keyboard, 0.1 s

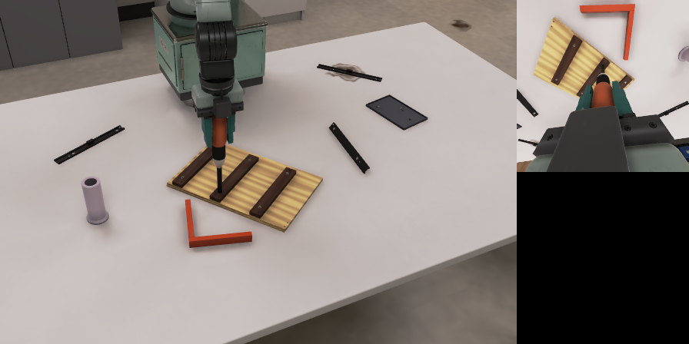R -68 710 999, 0 100 1, -95 1 -32, 35. Camera 884, 1 63 78, 100 -2 0

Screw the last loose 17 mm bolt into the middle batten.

> a1 r2 x35
